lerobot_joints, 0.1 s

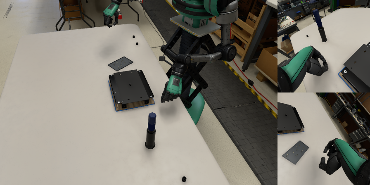R joints 25 69 -24 126 58 -67 26, 449 -244 228, 0 -1 -100, 95 32 0, 7, tips 17 31 106, 18 63 108, 7 44 74, -10 41 65, -21 39 59. L joints -6 16 6 115 -4 -69 64, 465 340 78, 30 -20 -93, -59 -81 -1, 4, tips 15 -33 124, 16 -61 125, 6 -45 65, -10 -42 57, -22 -41 52. Torso joints 310. Base. Camera 965 905 819, -39 -62 -68, -85 53 1
{"right_j1.pos": 25.3, "right_j2.pos": 68.8, "right_j3.pos": -24.4, "right_j4.pos": 125.6, "right_j5.pos": 57.7, "right_j6.pos": -66.5, "right_j7.pos": 25.7, "right_grip.pos": 7, "right_thumb_x.pos": 17.4, "right_thumb_y.pos": 31.3, "right_thumb_z.pos": 106.2, "right_index_x.pos": 18.2, "right_index_y.pos": 62.7, "right_index_z.pos": 107.8, "right_middle_x.pos": 6.7, "right_middle_y.pos": 43.7, "right_middle_z.pos": 74.3, "right_ring_x.pos": -10.4, "right_ring_y.pos": 40.7, "right_ring_z.pos": 65.5, "right_little_x.pos": -20.9, "right_little_y.pos": 39.0, "right_little_z.pos": 59.4, "left_j1.pos": -5.7, "left_j2.pos": 16.4, "left_j3.pos": 5.5, "left_j4.pos": 114.7, "left_j5.pos": -3.6, "left_j6.pos": -69.4, "left_j7.pos": 64.0, "left_grip.pos": 5, "left_thumb_x.pos": 15.3, "left_thumb_y.pos": -33.3, "left_thumb_z.pos": 124.1, "left_index_x.pos": 15.5, "left_index_y.pos": -60.6, "left_index_z.pos": 125.2, "left_middle_x.pos": 6.4, "left_middle_y.pos": -44.8, "left_middle_z.pos": 64.9, "left_ring_x.pos": -9.8, "left_ring_y.pos": -42.3, "left_ring_z.pos": 57.4, "left_little_x.pos": -21.6, "left_little_y.pos": -41.0, "left_little_z.pos": 52.2, "t1.pos": 310.0, "forward.pos": 0.0, "left.pos": 0.0, "turn_left.pos": 0.0}

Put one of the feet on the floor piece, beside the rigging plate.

{"right_j1.pos": 25.3, "right_j2.pos": 68.8, "right_j3.pos": -24.4, "right_j4.pos": 125.6, "right_j5.pos": 57.7, "right_j6.pos": -66.6, "right_j7.pos": 25.7, "right_grip.pos": 7, "right_thumb_x.pos": 17.5, "right_thumb_y.pos": 31.1, "right_thumb_z.pos": 106.2, "right_index_x.pos": 17.8, "right_index_y.pos": 63.1, "right_index_z.pos": 107.8, "right_middle_x.pos": 6.6, "right_middle_y.pos": 43.8, "right_middle_z.pos": 73.6, "right_ring_x.pos": -10.4, "right_ring_y.pos": 40.7, "right_ring_z.pos": 65.5, "right_little_x.pos": -20.8, "right_little_y.pos": 39.0, "right_little_z.pos": 59.5, "left_j1.pos": -4.7, "left_j2.pos": 12.3, "left_j3.pos": -0.6, "left_j4.pos": 118.8, "left_j5.pos": -13.2, "left_j6.pos": -77.0, "left_j7.pos": 71.3, "left_grip.pos": 0, "left_thumb_x.pos": 16.1, "left_thumb_y.pos": -40.4, "left_thumb_z.pos": 122.2, "left_index_x.pos": 16.4, "left_index_y.pos": -53.9, "left_index_z.pos": 123.2, "left_middle_x.pos": 6.3, "left_middle_y.pos": -44.8, "left_middle_z.pos": 64.9, "left_ring_x.pos": -9.8, "left_ring_y.pos": -42.5, "left_ring_z.pos": 57.2, "left_little_x.pos": -21.3, "left_little_y.pos": -41.0, "left_little_z.pos": 52.1, "t1.pos": 309.8, "forward.pos": 0.0, "left.pos": 0.0, "turn_left.pos": 0.0}
